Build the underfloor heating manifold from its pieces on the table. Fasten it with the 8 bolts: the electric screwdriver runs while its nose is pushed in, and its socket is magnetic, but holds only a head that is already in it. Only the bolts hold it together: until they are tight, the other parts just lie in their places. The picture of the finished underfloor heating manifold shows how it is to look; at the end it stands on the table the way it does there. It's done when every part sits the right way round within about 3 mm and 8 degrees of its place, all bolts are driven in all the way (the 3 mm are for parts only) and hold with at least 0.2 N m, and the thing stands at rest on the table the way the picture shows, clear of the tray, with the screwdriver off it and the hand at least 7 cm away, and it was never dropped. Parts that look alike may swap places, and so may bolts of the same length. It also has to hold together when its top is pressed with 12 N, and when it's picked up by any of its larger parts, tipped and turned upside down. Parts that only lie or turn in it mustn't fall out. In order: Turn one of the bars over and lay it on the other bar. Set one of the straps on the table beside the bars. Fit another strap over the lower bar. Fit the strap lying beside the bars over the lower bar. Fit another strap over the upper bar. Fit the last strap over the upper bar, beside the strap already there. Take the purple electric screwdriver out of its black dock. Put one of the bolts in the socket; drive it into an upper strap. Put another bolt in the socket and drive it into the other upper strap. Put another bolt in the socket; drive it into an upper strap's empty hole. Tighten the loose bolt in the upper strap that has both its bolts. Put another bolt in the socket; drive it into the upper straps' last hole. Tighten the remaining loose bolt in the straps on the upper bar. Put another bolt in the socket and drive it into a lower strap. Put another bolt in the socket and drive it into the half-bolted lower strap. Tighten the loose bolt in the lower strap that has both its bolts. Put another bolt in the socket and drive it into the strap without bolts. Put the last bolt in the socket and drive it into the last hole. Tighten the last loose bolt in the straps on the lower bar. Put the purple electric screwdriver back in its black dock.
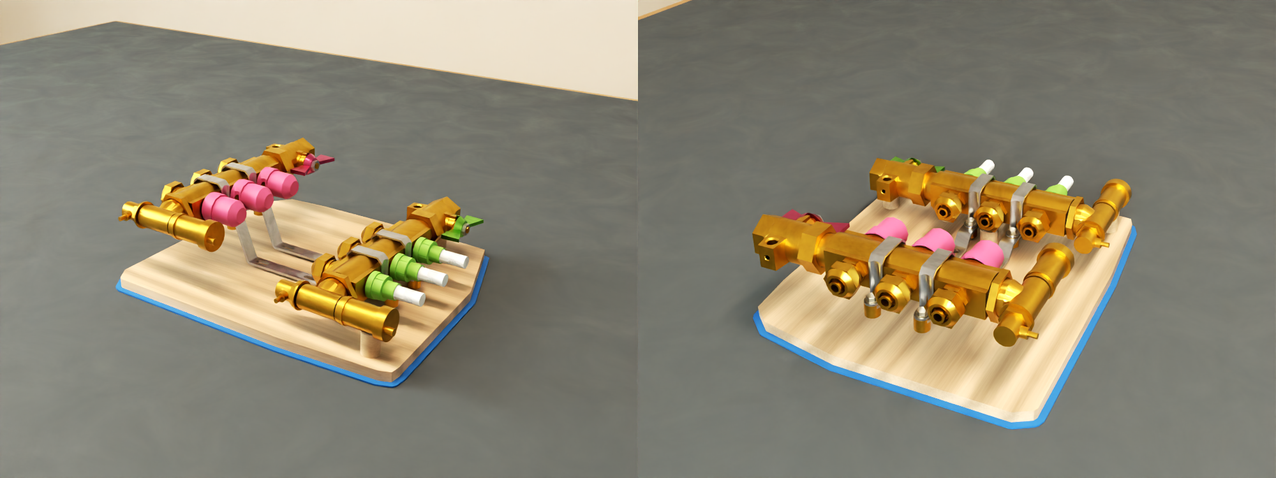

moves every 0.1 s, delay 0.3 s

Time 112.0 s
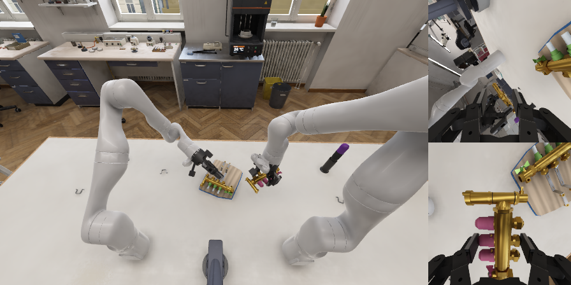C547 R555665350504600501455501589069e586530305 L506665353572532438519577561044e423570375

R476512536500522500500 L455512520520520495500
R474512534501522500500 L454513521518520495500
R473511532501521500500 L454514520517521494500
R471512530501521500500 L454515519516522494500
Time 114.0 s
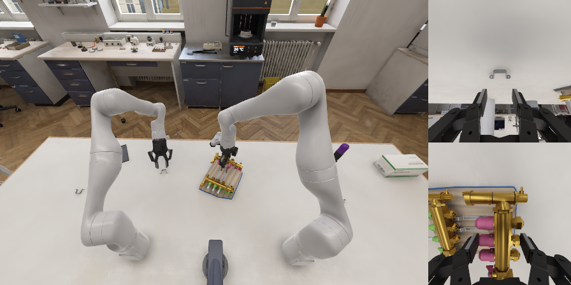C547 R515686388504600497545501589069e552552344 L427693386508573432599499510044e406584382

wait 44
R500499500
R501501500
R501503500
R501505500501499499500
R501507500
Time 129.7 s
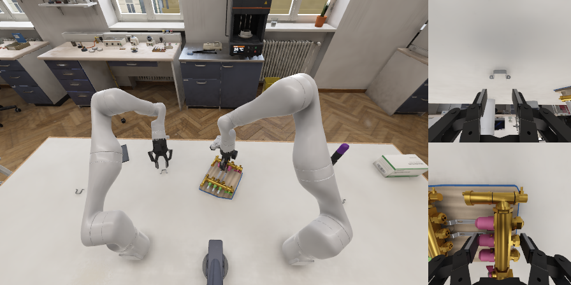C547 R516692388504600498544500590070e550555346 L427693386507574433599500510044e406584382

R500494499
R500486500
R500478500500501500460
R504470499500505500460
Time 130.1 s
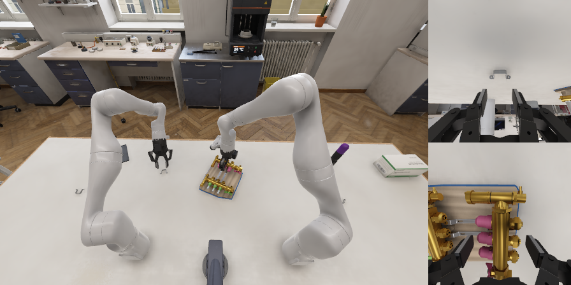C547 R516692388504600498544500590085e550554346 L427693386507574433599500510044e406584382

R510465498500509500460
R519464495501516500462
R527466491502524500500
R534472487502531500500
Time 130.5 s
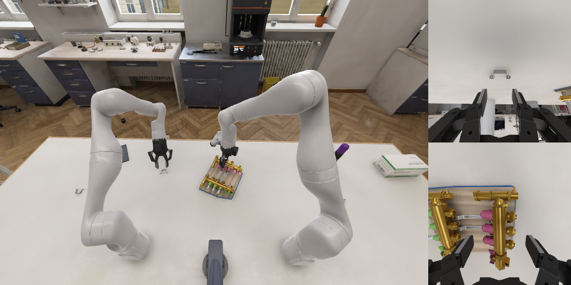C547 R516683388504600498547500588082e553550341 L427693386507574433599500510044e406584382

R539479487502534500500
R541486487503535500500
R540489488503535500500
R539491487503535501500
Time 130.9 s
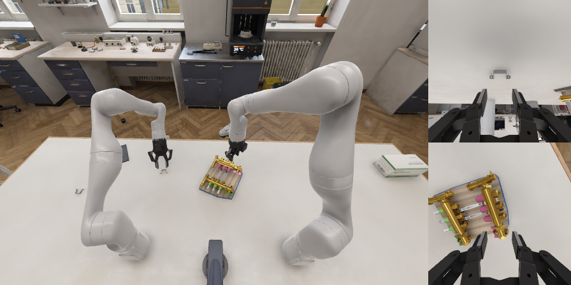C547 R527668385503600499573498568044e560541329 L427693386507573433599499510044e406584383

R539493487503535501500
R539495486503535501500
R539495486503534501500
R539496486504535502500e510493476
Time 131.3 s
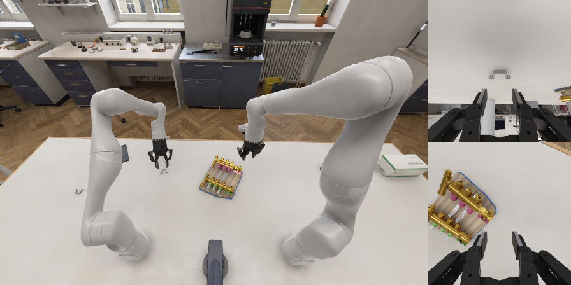C547 R544663381502600502598497521044e566534316 L427693386507573433599499510044e406584382

R540498487504536502500
R541500487504536503500
R541500487504536503500
R541501485504536503500
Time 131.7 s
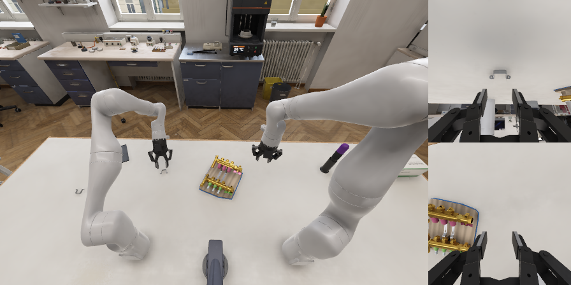C547 R562661375501600507595501469044e572531306 L427693386507573433599499510044e406584383

R541501485505536504500
R541502484505537504500
R540503485505537504500
R540505486504536505500
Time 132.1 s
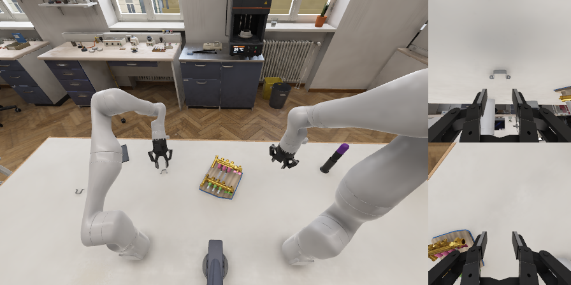C547 R581661370501599512565508424044e577529298 L427693386507573433599499510044e406584382

R541506487505536506500
R541506487505536506500
R539507487505536506500
R538508488505535505500
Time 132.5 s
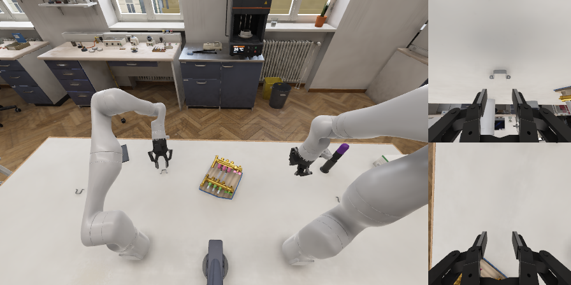C547 R599662363502598518515518403044e582528292 L427693386507574433599500510044e406584382

R536508487505532505500
R535508488505530506500
R533509489504529506500
R533508490504528506500
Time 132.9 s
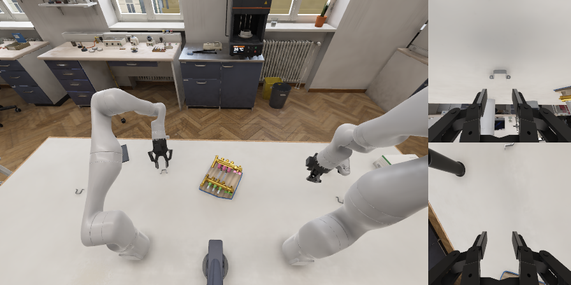C547 R617665356504597524461524411044e583528293 L427693386507574433599500510044e406584382

R532508490505527506500
R531509491505526506500
R530510491504526506500e514506528
R531511491504526506500
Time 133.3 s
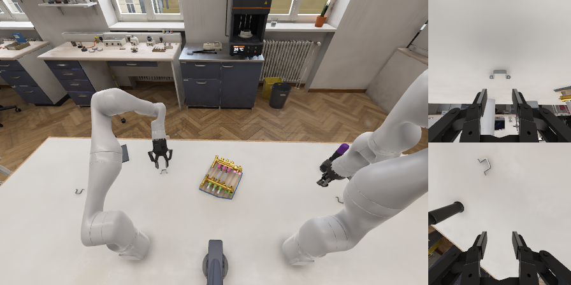C547 R632669350507596528425524438044e585529301 L427693386507574433599500510044e406584382

R531513490505525506500
R530515490505525507500
R529519490505525507500
R529523490505525507500
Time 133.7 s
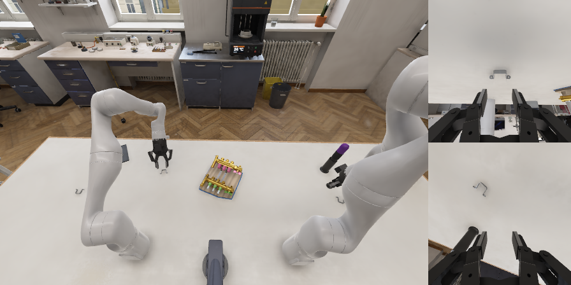C547 R645673345510594531405519474044e591532312 L427693386507574433599500510044e406584382

R527525490505524506500
R524527492505521506500
R518525494504515504500
R510518496502509502500
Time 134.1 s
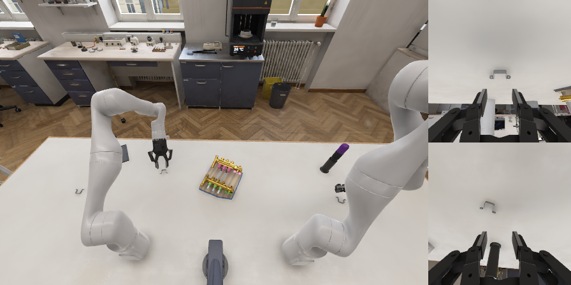C547 R657682340513593534401509512044e606538325 L427693386507574433599500510044e406584382

R504510499501504501500
R501504500
hold
hold
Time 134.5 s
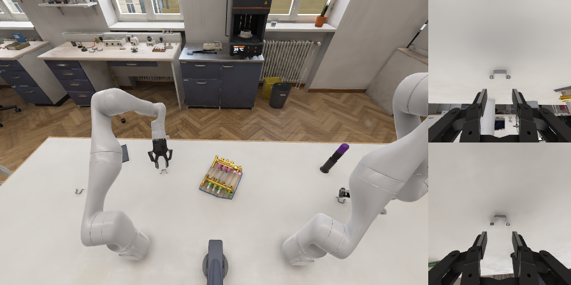C547 R665692336515593535407502536044e622547332 L427693386507574433599500510044e406584382

hold
hold
hold
hold
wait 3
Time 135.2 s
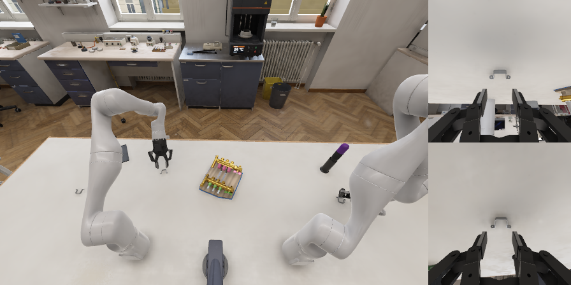C547 R665693336515592535407501536044e623548333 L427693386507574433599500510044e406584382

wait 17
R499502500
R499505500
R498509500e506509510
R498511499500501500500
R498513499
R499511500
R499508499
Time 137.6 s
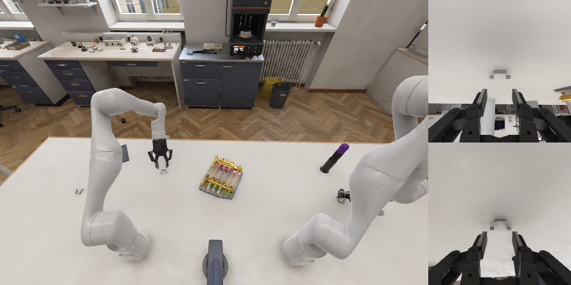C547 R665695337515592535407501536044e624550335 L427693386507574433599500510044e406584382

R500504499
hold
R500501500
R500500500500500500460
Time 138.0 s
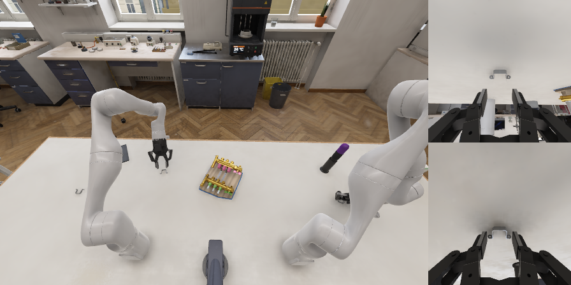C547 R664700336515592535407501537044e628554338 L427693386507574433599500510044e406584382

R500500500500500500460
R500500501500500500460
hold
R500500500500500500474
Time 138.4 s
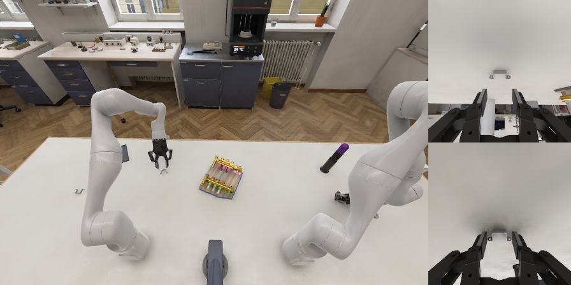C547 R664701336515592535407501537044e628555339 L427693386507574433599500510044e406584382

hold
hold
hold
hold
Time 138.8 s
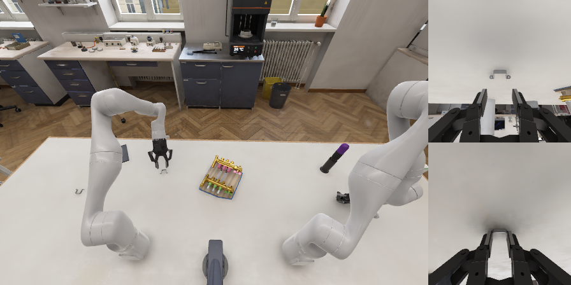C547 R664701336515592535407501537025e628555339 L427693386507574433599500510044e406584382

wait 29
R500498500
R499496500500499500500
R497491502498495499500
R493487503496491498500
R487485506494483497500
R479487508491476496500
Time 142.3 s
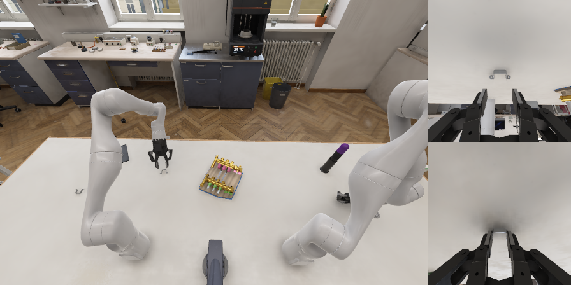C547 R664699336515593535407501536025e628554338 L427693386507574433599500510044e406584382

R475490510490470495500
R472493510489466495500
R471495511490465496500
R472496512491464496500
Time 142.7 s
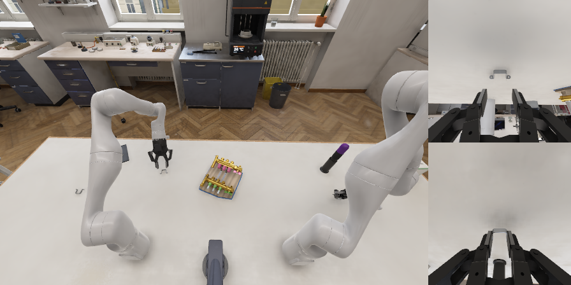C547 R658693339511595529401509508025e617547336 L427693386507574433599500510044e406584382

R472497512492464497500
R472497512493464497500
R472498512494464498500
R472499513495464498500
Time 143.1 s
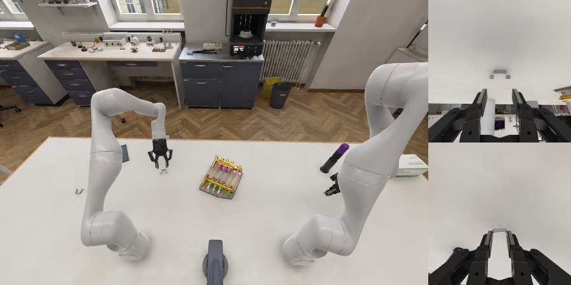C547 R646691345504598520412513455025e603543336 L427693386507574433599500510044e406584382

R472499513496464499500
R472500512497464500500
R472500512498464500500
R471499512499463501500
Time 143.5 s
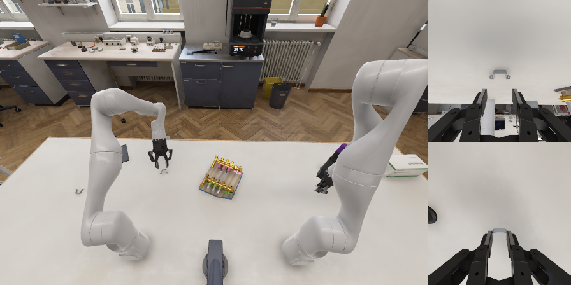C547 R634690352499599512448510415025e594542336 L427693386507574433599500510044e406584382

R471499512501463501500
R471500511502464502500
R471500511502464502500
R473500512504464503500
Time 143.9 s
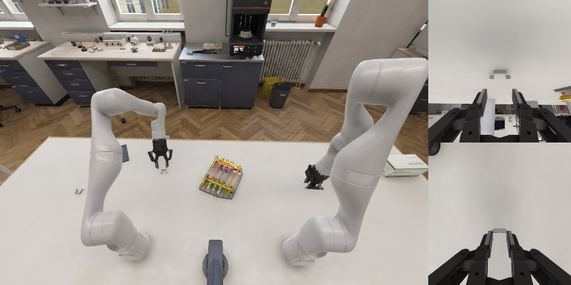C547 R621689358493600507501507400025e590540334 L427693386507574433599500510044e406584382

R475501512505467504500
R477501510506470504500e524499492
R478501509506471504500e532500491
R479501509508472504500e536501490
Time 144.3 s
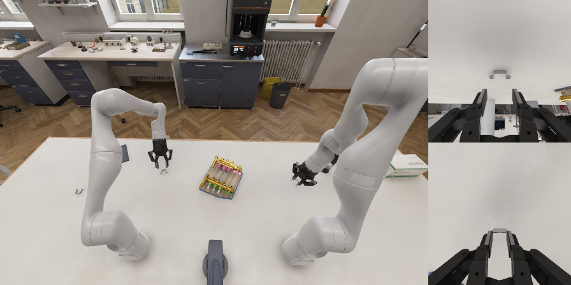C547 R608690364487599505552512415025e591539332 L427693386507574433599500510044e406584382

R479501510508474505500e538504492
R480501509509475505500
R481501510510476505500
R480502509510477505500
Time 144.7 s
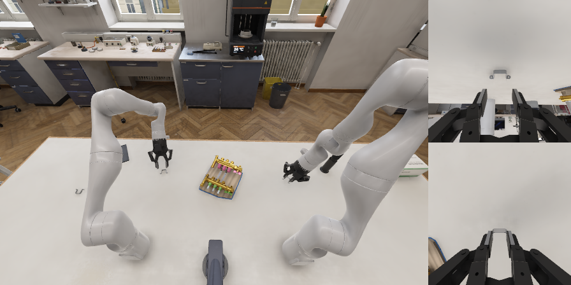C547 R597690368479598507582521447025e602539329 L427693386507573433599500510044e406584383

R480502509512477506500
R480502507513477507500
R480502508514477507500
R480502508516477507500
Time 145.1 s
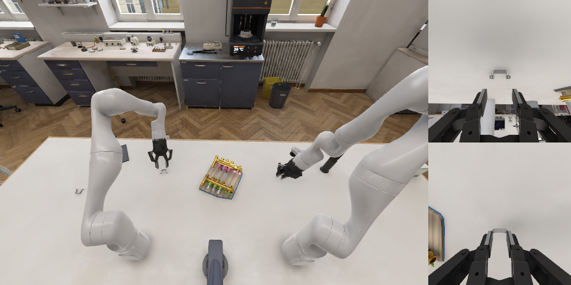C547 R588690372470595512593532483025e615542327 L427693386507573433599500510044e406584383

R479503508518478508500
R478503509521478509500
R476503510523477510500
R476503510526478511500
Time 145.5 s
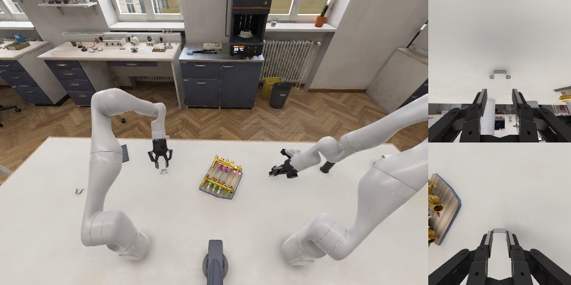C547 R579691374457588519589539524025e636551326 L427693386507573433599500510044e406584383

R476504510528480512500
R477505510529483512500
R479506510528485511500
R481508507526488511500
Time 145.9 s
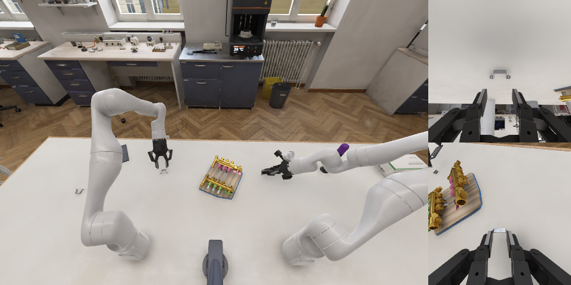C547 R569691378438572529569533565025e665577322 L427693386507573433599500510044e406584383

R484510505524490510500
R488511503518493508500
R493511503511496505500
R496508501
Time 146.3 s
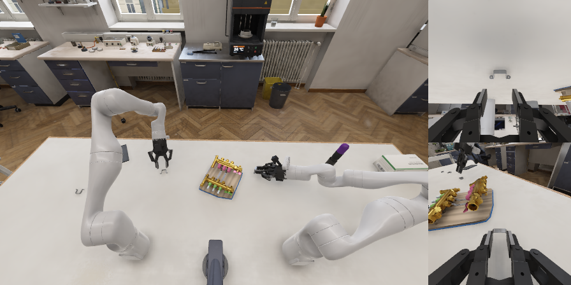C547 R561694381421547539549510587025e685621312 L427693386507574433599500510044e406584382

R498505501
R499502500500500500500
hold
hold
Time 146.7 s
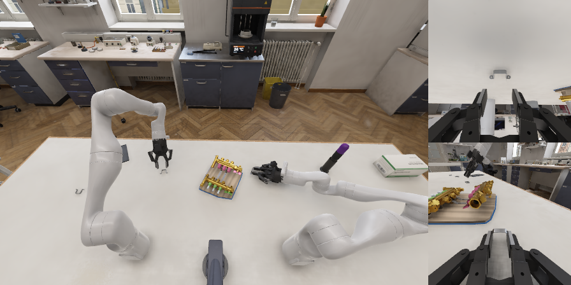C547 R558698381416536541544500590025e686648304 L427693386507574433599500510044e406584382

hold
hold
hold
hold
hold
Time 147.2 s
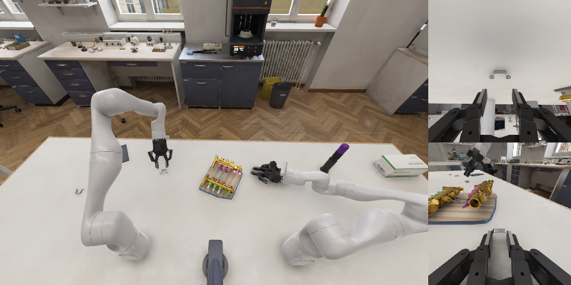C547 R558698381417537541544500590025e686647305 L427693386507574433599500510044e406584382

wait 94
R500501500500500500514
R500501500500500500511
hold
hold
hold
hold
hold
hold
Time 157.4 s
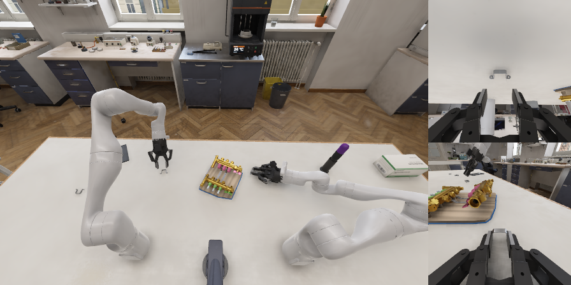C547 R558699382417537541544500590025e686647306 L427693386507574433599500510044e406584382

hold
R501498499 L500502500
R502495498 L500505500
R504488498 L500509500
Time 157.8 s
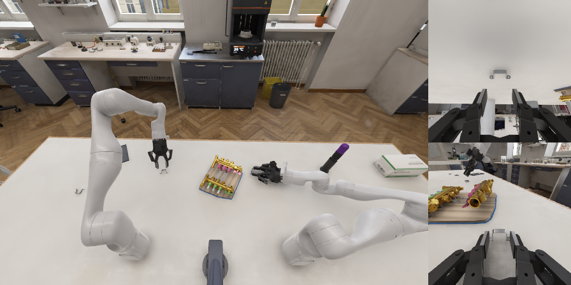C547 R558699382417537541544500590037e686647306 L427693386507574433599500510044e406584382

R506482498500500500534 L501512501
R513475499498500498500 L500513501501499500500
R520471499495501497500 L499512501
R528468500493502495500 L499509500
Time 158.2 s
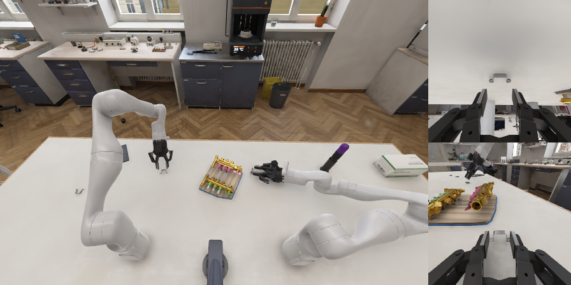C547 R559695381417537541544500590037e687645304 L427695386507573433599500510044e406585383

R532469501491502492500 L500506500500500500460
R537470503489502490500 L500502500500500500460
R541470504488503490500 L500500500500500500460
R544471504488504490500
